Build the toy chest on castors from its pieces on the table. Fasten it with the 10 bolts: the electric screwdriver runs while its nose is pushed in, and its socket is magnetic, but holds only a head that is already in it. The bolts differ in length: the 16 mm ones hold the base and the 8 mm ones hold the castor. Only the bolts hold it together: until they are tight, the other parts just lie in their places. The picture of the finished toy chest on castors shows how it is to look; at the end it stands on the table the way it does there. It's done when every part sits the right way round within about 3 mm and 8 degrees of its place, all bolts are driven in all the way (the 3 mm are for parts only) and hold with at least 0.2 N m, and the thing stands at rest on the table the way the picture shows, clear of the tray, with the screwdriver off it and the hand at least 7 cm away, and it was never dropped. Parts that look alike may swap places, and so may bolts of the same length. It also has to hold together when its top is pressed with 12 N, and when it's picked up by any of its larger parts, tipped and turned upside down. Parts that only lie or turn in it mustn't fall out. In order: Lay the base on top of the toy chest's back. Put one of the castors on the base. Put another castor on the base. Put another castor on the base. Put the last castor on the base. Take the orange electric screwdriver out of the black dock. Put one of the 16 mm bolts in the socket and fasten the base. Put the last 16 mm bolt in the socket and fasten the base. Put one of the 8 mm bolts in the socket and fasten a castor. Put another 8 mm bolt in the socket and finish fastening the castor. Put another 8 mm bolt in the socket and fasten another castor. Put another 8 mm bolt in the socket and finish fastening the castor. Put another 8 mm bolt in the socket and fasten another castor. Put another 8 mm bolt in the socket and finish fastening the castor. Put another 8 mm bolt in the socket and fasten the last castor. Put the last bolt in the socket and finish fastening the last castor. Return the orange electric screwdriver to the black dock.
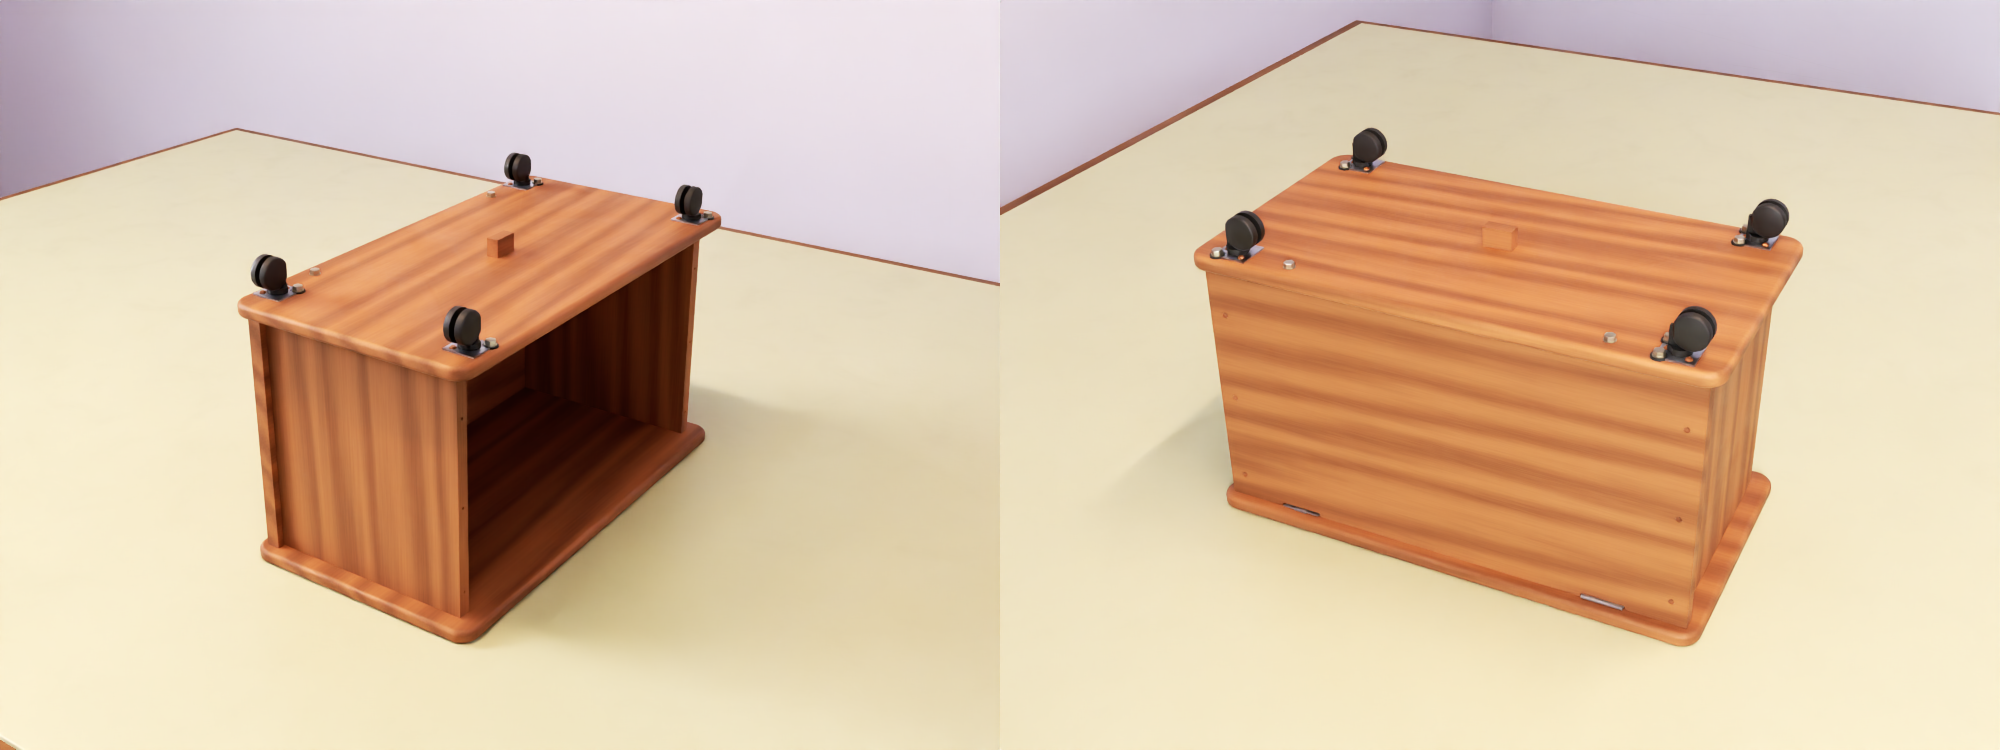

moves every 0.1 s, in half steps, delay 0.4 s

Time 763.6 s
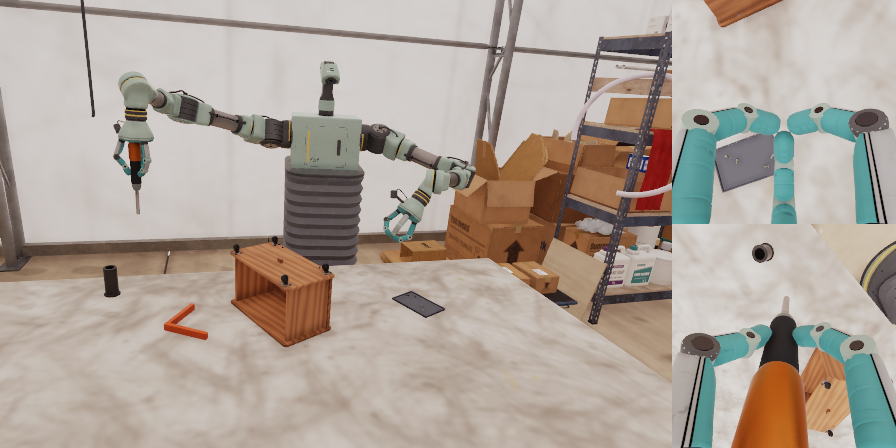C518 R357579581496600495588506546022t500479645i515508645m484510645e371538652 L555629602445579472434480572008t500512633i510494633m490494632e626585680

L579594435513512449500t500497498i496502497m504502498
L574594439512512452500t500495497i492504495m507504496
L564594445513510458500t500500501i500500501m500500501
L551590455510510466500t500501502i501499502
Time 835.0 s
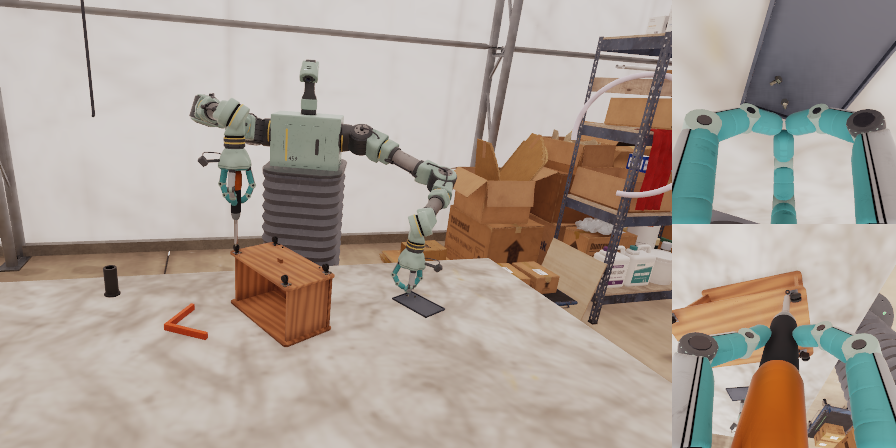C518 R434592565502600496501504600022t500479644i516508644m485510644e397536629 L571672598492600503503503400005t500510633i509495633m491494632e603588657

hold
hold
Ri468482474
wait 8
R498498505m532480472
R498504505
R498512505
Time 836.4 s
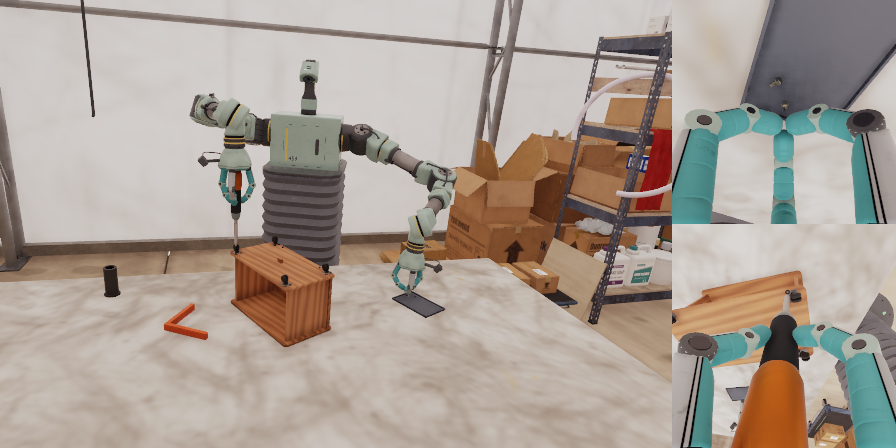C518 R434592565502600496501504600022t500479644i516508644m485510644e397536629 L571672598492600502503503400005t500510633i509495633m491494632e603588657

R497520503 L498496501
R499524503
R499522503
R500518504
R498510505 L499496503
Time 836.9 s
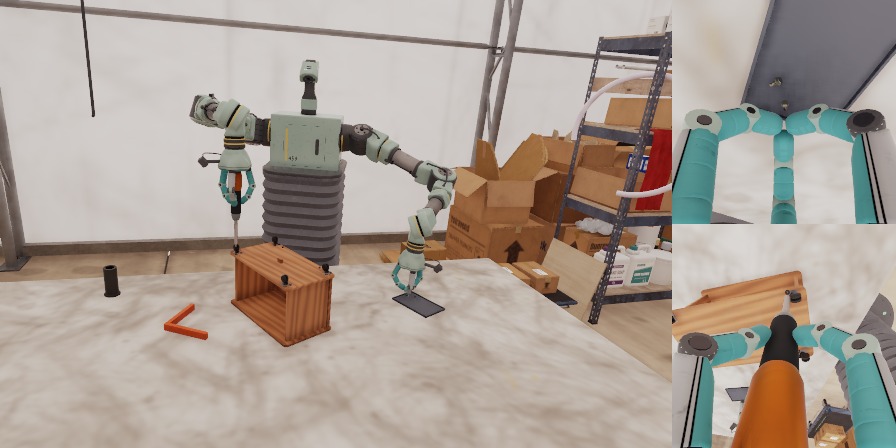C518 R434593565502600496501504600022t500479644i516508644m485510644e397536629 L571672598492600502503503400005t500510633i509495633m491494632e603588657

R498506505
hold
R498502505
R497502503
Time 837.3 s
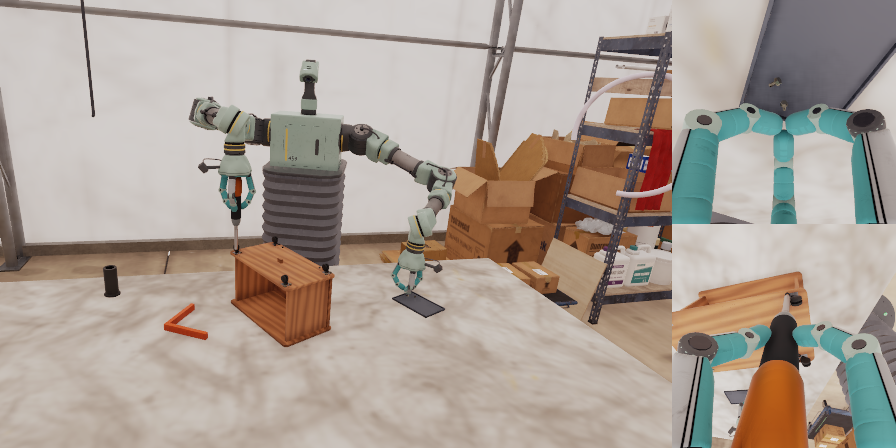C518 R434597565502600496501504600022t500479644i516508644m485510644e397538629 L571672597492600503503503400005t500510633i509495633m491494632e602588657

R497502503
hold
hold
R498498505
